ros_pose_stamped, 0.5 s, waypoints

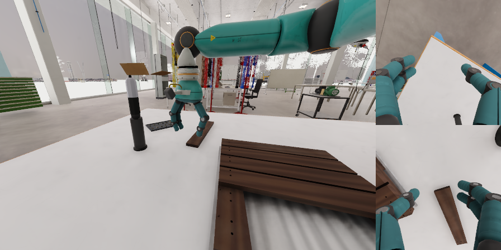R 504 -235 83, 0 -1 -100, 93 36 0, 66, tips 0 -42 146, 12 41 146, -12 41 146. L 601 376 168, 0 0 -100, 96 -29 0, 79, tips 0 49 145, 12 -48 147, -12 -48 146. Base. Head -30 20. Camera 182 -47 231, 81 -47 -34, -50 -87 0
right_pose: {position: {x: 0.5040, y: -0.2349, z: 0.0831}, orientation: {x: 0.564, y: 0.826, z: -0.001, w: 0.003}}
right_gripper: {position: 0.0658}
right_thumb: {thumb_x: 0.0000, thumb_y: -0.0421, thumb_z: 0.1456}
right_index: {index_x: 0.0115, index_y: 0.0409, index_z: 0.1464}
right_middle: {middle_x: -0.0115, middle_y: 0.0408, middle_z: 0.1463}
left_pose: {position: {x: 0.6007, y: 0.3761, z: 0.1684}, orientation: {x: 0.802, y: 0.597, z: 0.001, w: 0.000}}
left_gripper: {position: 0.0794}
left_thumb: {thumb_x: 0.0000, thumb_y: 0.0489, thumb_z: 0.1452}
left_index: {index_x: 0.0115, index_y: -0.0475, index_z: 0.1466}
left_middle: {middle_x: -0.0115, middle_y: -0.0476, middle_z: 0.1463}
base: {forward: 0.0000, left: 0.0000, turn_left: 0.000}
head: {pan: -0.524, tilt: 0.348}

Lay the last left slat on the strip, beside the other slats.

right_pose: {position: {x: 0.5361, y: -0.2756, z: 0.0792}, orientation: {x: 0.880, y: 0.476, z: -0.003, w: 0.001}}
right_gripper: {position: 0.0667}
right_thumb: {thumb_x: 0.0000, thumb_y: -0.0428, thumb_z: 0.1450}
right_index: {index_x: 0.0115, index_y: 0.0421, index_z: 0.1461}
right_middle: {middle_x: -0.0115, middle_y: 0.0413, middle_z: 0.1464}
left_pose: {position: {x: 0.6007, y: 0.3757, z: 0.1685}, orientation: {x: 0.802, y: 0.597, z: -0.001, w: 0.002}}
left_gripper: {position: 0.0801}
left_thumb: {thumb_x: 0.0000, thumb_y: 0.0486, thumb_z: 0.1451}
left_index: {index_x: 0.0115, index_y: -0.0479, index_z: 0.1466}
left_middle: {middle_x: -0.0115, middle_y: -0.0479, middle_z: 0.1463}
